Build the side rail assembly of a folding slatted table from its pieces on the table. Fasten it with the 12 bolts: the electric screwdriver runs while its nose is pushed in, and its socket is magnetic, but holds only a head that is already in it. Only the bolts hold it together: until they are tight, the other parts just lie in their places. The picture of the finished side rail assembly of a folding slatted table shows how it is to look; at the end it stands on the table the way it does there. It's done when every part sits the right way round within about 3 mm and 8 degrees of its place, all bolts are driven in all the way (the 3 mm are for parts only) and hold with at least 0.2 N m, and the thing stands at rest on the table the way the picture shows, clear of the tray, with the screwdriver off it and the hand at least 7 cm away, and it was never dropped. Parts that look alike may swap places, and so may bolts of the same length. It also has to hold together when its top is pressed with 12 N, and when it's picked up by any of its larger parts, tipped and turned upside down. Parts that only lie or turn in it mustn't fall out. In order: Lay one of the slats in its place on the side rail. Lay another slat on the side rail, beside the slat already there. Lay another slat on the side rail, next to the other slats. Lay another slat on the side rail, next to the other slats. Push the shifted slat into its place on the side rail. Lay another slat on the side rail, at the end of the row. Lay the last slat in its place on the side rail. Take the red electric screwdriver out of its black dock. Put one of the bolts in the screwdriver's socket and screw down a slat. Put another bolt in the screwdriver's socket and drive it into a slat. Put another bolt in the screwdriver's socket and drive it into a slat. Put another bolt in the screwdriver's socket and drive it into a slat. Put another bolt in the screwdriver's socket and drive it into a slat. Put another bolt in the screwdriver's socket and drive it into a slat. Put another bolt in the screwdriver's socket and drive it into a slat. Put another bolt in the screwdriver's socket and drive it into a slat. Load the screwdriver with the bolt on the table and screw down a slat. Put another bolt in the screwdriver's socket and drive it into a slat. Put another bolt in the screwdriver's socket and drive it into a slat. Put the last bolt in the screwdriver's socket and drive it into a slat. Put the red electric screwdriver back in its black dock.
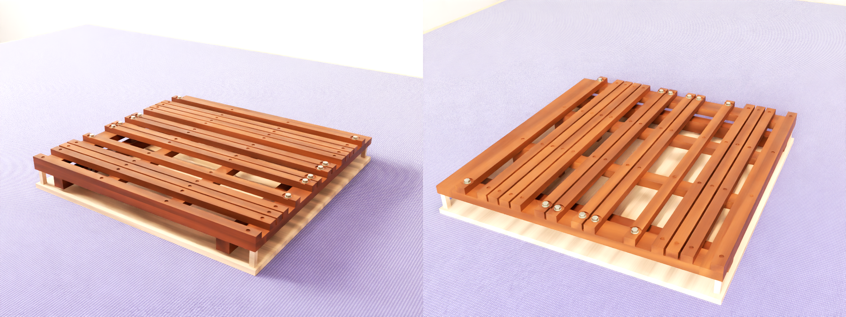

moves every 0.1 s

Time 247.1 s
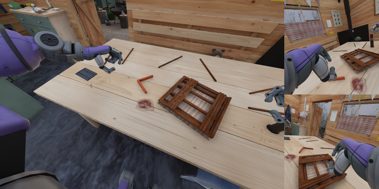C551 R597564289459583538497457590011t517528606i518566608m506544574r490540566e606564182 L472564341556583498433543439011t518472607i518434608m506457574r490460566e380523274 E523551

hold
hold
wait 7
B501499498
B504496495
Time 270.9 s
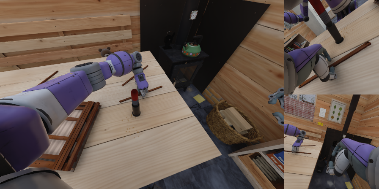C551 R594566288460583540500457590011t517528606i518566608m506544574r490540566e600566182 L494623350503600493458507591012t518472607i518433608m506457574r490460566e448559319 E524551

L500506499
L500506500
L500506501500501500500
L500500500500500500500
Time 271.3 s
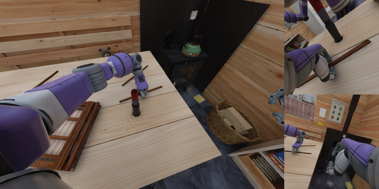C551 R594566288460583540500457590011t517528606i518566608m506544574r490540566e600566182 L494625350503600493459507591011t518471606i518433608m506457574r490460566e449560319 E524551

Lt499502501
hold
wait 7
Lt500499500i500502500
L500500500500501500500r500500499
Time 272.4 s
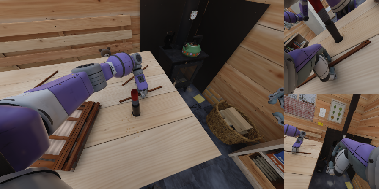C551 R594566288460583540500457590011t517528606i518566608m506544574r490540566e600566182 L494625350503600493458507591012t517473606i518434608m506457574r490460566e448560319 E524551

L500501500t500496499i500504499m500500498r500500498
Lt501493498i501506497m500500497r500500497
L500502500t501493498i501506497m500500497r500500497
Lt501495498m500500497r500500497
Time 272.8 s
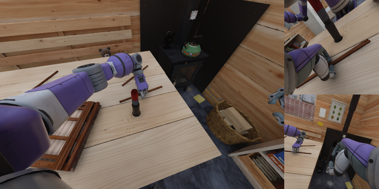C551 R594566288460583540500457590011t517528606i518566608m506544574r490540566e600566182 L494625350503600493459507591002t518466604i519440605m506457571r490460563e449560319 E524551

L500501500t500497499i500503500m500500497r500500497
L500503500t500497500m500500497r500500497
L500505500t500497499i500503499m500500497r500500497
Lt500495499i501505499m500500497r500500497
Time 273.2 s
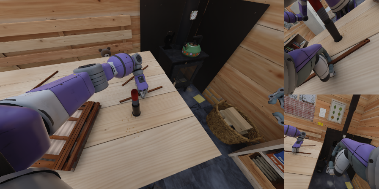C551 R594566288460583540500457590011t517528606i518566608m506544574r490540566e600566182 L494626350503600493459507591000t518464603i518441606m506457567r490460559e450560319 E524551

Lm500500497
Li501506498m500500497r500499498
Lm500499498
Li501506498
Lm500499499r499499499
Lm500499499
